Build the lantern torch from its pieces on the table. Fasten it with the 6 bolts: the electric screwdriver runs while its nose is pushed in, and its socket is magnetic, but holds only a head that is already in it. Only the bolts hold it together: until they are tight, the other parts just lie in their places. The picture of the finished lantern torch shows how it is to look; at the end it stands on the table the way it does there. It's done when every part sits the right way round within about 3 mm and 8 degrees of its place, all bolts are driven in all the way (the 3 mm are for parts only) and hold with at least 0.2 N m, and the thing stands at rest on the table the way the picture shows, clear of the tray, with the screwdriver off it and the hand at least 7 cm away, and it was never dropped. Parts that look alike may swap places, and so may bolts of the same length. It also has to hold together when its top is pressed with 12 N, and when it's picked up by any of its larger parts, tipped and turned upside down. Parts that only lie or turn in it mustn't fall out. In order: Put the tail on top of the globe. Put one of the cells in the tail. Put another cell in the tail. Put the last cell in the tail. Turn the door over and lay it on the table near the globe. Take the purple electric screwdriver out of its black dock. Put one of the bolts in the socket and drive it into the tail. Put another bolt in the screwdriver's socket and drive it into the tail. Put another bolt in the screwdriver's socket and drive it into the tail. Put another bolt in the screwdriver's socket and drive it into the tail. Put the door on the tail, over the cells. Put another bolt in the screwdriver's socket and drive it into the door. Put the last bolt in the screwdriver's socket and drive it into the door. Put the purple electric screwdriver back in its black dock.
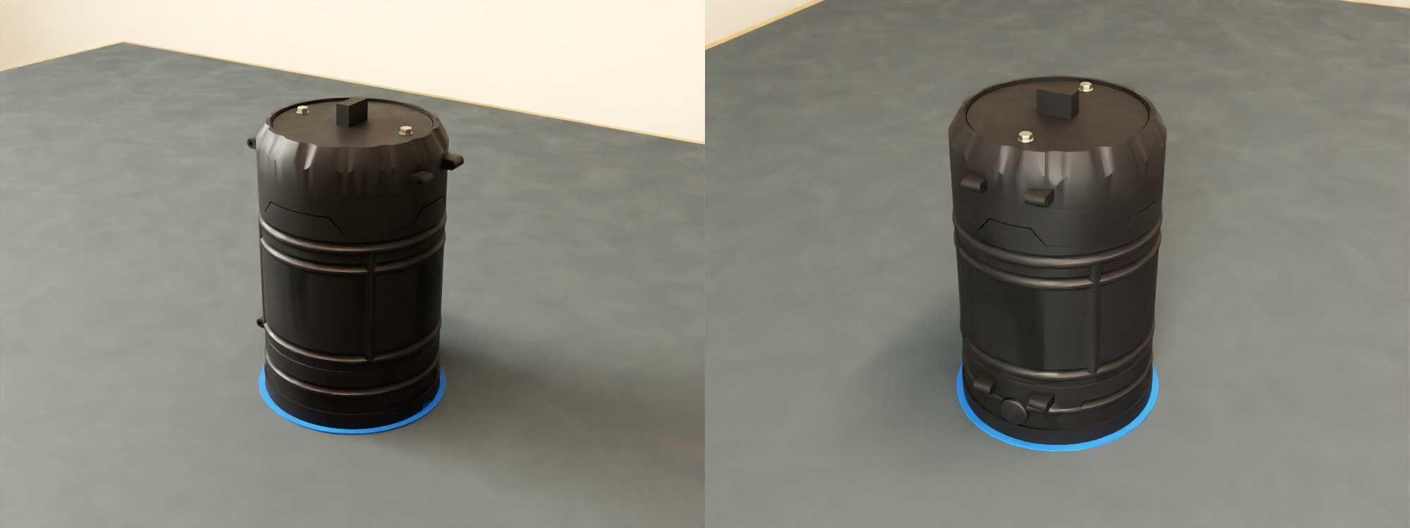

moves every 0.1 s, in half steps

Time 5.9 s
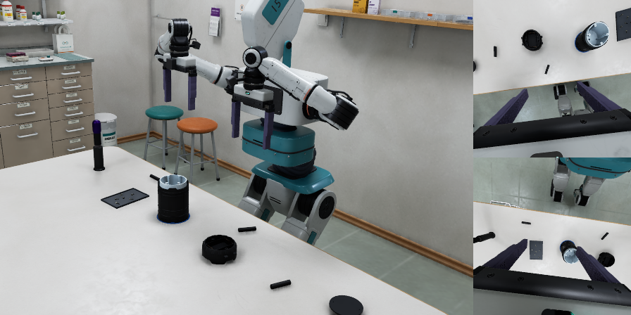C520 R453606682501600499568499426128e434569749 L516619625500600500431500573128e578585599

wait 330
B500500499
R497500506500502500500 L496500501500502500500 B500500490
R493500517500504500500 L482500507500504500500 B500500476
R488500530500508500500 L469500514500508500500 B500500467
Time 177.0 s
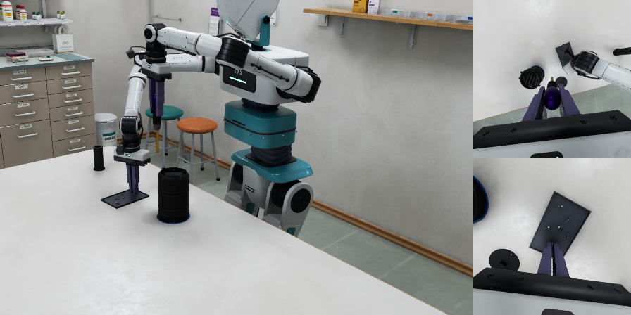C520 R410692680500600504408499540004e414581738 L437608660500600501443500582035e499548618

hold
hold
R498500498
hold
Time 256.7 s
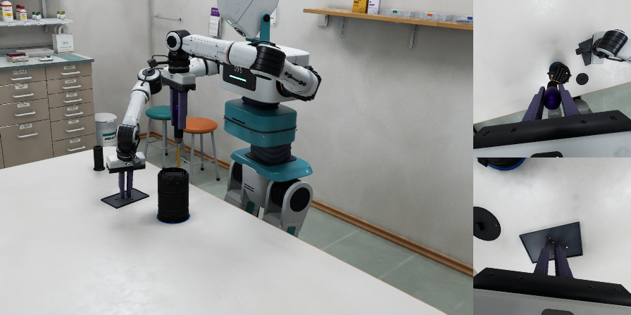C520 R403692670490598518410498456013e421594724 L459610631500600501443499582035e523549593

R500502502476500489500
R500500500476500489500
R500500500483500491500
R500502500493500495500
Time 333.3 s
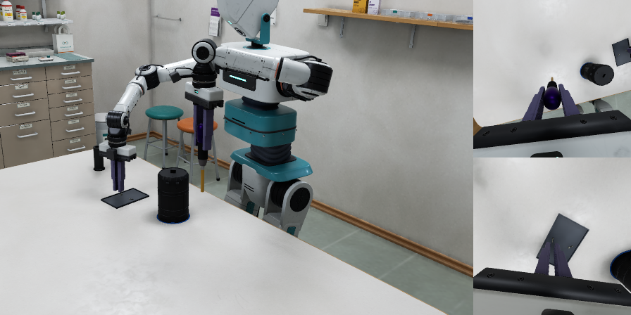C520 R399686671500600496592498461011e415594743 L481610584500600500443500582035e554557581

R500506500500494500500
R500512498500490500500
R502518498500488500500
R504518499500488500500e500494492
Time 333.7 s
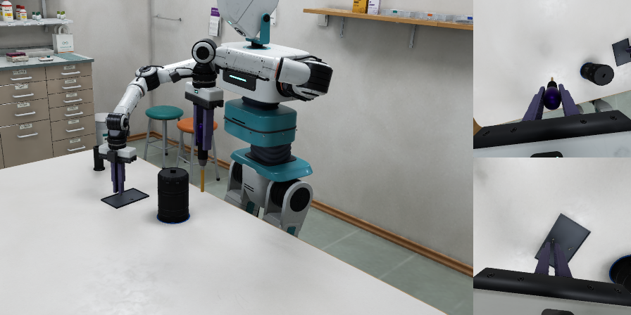C520 R399689671501600497595498468011e416595742 L481610584500600500443500582035e554557581

R502512498e495470485
R498502500500498502500e497464485
R498498502
hold
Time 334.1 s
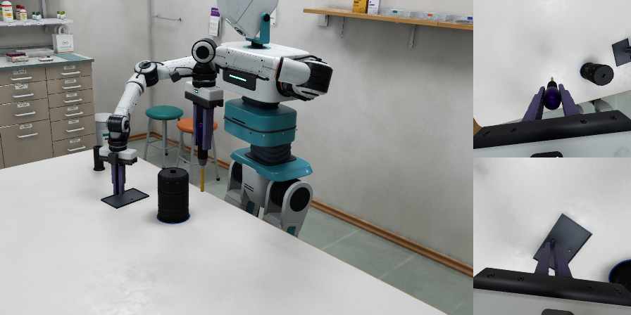C520 R399690671500600496596499471011e415590739 L481610584500600500443500582035e554556581

hold
hold
hold
hold
hold
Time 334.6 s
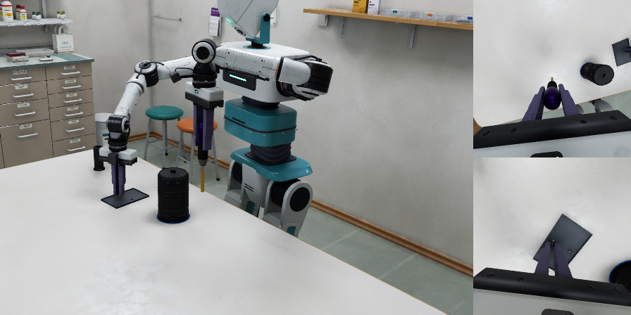C520 R399690671500600497596499471011e415590740 L481610584500600500443500582035e554557581

hold
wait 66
R500502500500504500500
R500502500500508500500
R500506500500510500500
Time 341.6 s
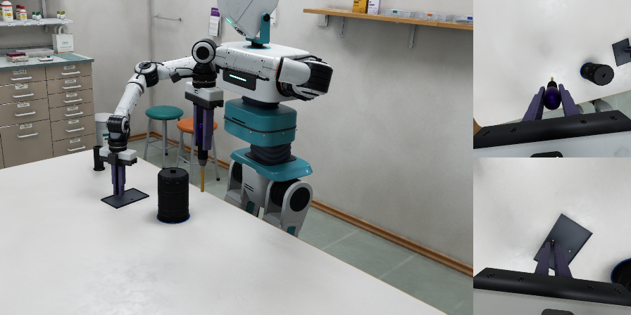C520 R399691671500600497594499467011e415590739 L481610584500600500443500582035e554557581

R500508498498510500500
R500508500498508500500
R498506500500504500500
R500504500
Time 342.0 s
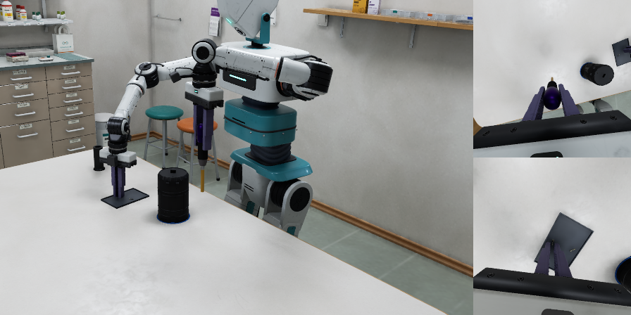C520 R399692671500600496593499463011e415591739 L481610584500600500443500582035e554557581

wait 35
R500500500500500500497
hold
R500500500500500500504
hold
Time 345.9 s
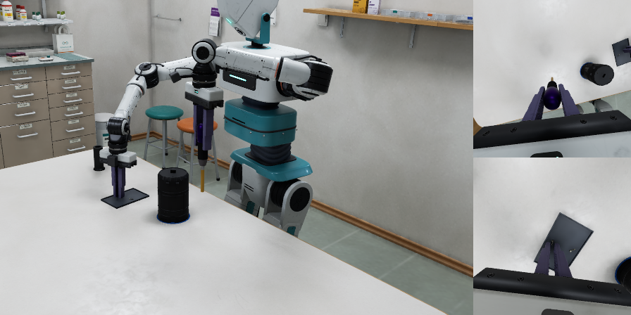C520 R399692671500600496593499463005e415592739 L481610584500600500443500582035e554557581

hold
hold
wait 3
R502500502
R501500504
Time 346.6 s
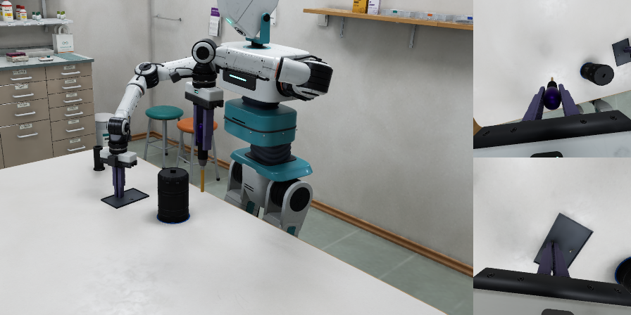C520 R399692671500600496593499463005e415592739 L481610584500600500443500582035e554557581

R501500504
R501500504
hold
R502502502
R502504500
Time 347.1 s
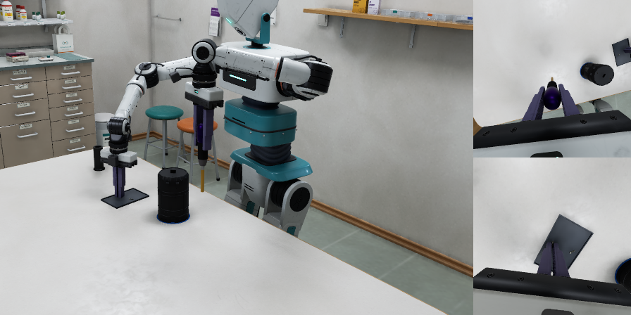C520 R399692672500600496593499463005e415591740 L481610584500600500443500582035e554557581

R502504500500500500495 L500498502
L494498509
L490498518
L482498529
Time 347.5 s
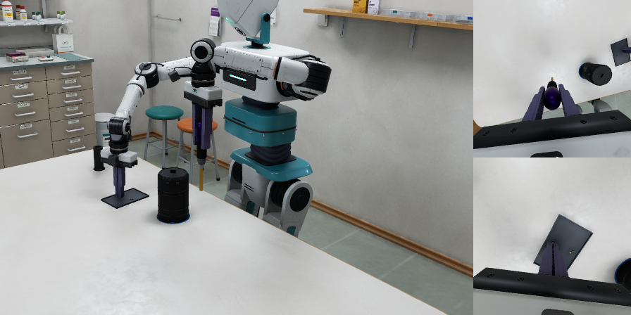C520 R399692672500600496593499463002e415591740 L480610587500600500442500582035e553556581

R500504502 L476496540
R500498502 L469496553
R502490502500502498500 L464498562
R504478499497508495500 L460498568
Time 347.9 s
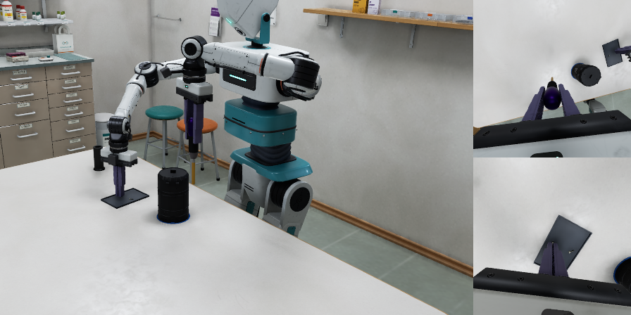C520 R400691672501600496592498461002e415591740 L472610599500600500443500582035e545555583

R511468496492516490500 L460496568
R520464494487526481500 L460496568e451482521
R529462489485536473500 L460496570
R537462487483548464500 L460494570
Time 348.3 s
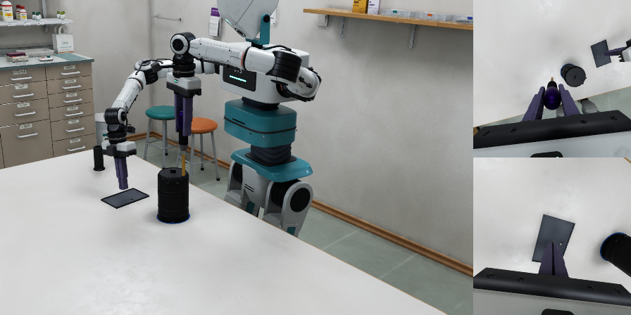C520 R405683670514598484579479442002e414590747 L463609614500600500443500582035e534551587

R544462484480556455500e498506551 L460496570
R548462483481558450500 L460498570
R548462483484558444500 L460500570
R548464485489556439500 L460500568
